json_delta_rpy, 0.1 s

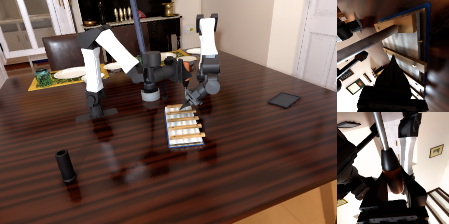R 219 118 173, -28 96 -1, -96 -28 2, 37. L 272 64 40, -21 -77 -61, 62 38 -69, 0. Camera 1188 -324 542, -84 29 -46, 36 93 -7

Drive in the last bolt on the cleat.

{"right": {"grip": 0.36}, "left": {"grip": 0.01}}
